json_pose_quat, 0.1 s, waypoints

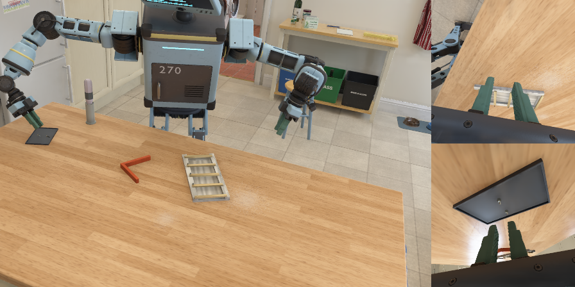R 199 -609 819, 25 60 -76, -94 35 -3, 17. L 422 383 951, 0 -35 -94, 100 -3 1, 30. Base. Camera 1827 -47 1665, -87 11 -48, 8 99 8
{"right": {"position": [0.199, -0.609, 0.819], "rotation": [0.289, -0.539, 0.769, 0.185], "gripper": 0.017}, "left": {"position": [0.422, 0.383, 0.951], "rotation": [0.127, 0.706, 0.686, -0.122], "gripper": 0.030}, "base": [0.000, 0.000, 0.000]}

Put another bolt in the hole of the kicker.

{"right": {"position": [0.195, -0.618, 0.798], "rotation": [0.287, -0.521, 0.781, 0.189]}, "base": [0.000, -0.001, 0.000]}
